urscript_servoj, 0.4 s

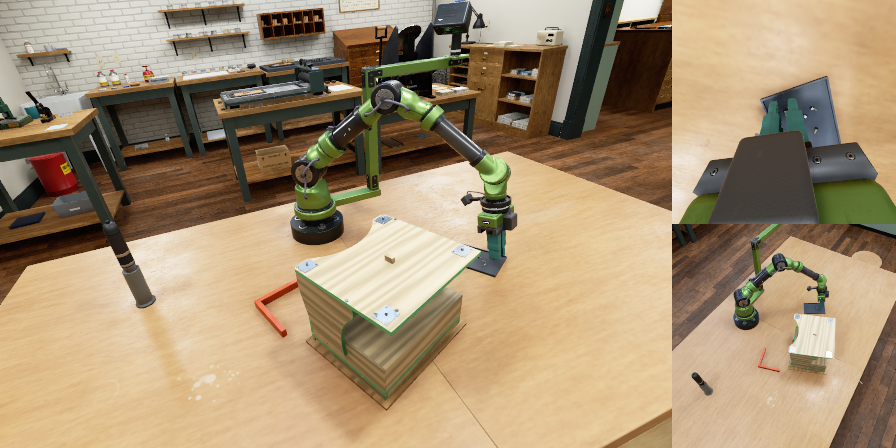R joints -50 45 -6 83 -13 50 11, 380 373 790, 15 6 -99, 37 -93 0, 12. Camera 957 -238 1350, -83 26 -50, 35 93 -9
servoj([-0.8780, 0.7894, -0.1080, 1.4521, -0.2234, 0.8721, 0.1957])
rq_move(222)

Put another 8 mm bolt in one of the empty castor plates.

servoj([-0.8753, 0.8149, -0.1052, 1.4497, -0.2148, 0.8436, 0.2052])
